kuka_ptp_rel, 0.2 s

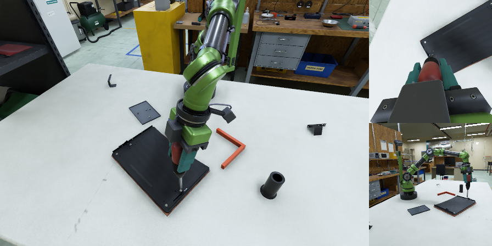R joints 16 43 -31 64 -15 81 27, 444 -341 183, -1 -27 -96, -100 0 1, 41. Camera 678 -441 542, -65 33 -69, 47 88 -2

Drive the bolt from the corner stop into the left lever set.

PTP_REL {A1 -0.08, A2 0.29, A3 0.21, A4 1.56, A5 0.85, A6 -2.26, A7 0.89}
GRIP(30.7)
